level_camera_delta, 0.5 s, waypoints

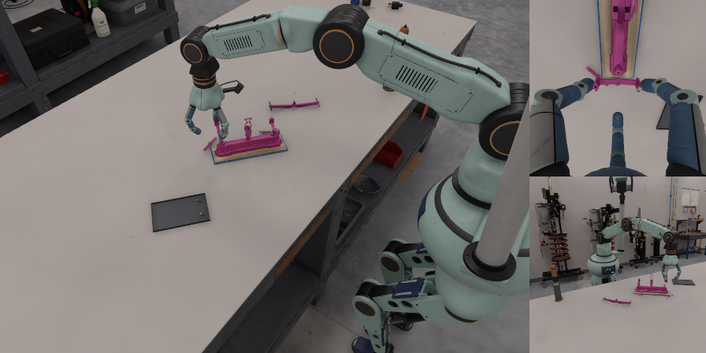R -157 728 882, 0 100 0, -22 0 -97, 69, tips 0 -46 147, 39 23 146, -32 18 145. Base. Camera 836, 0 73 69, 100 1 0

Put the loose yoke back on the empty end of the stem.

R502515499500500500485t500505499i495493499m500500500
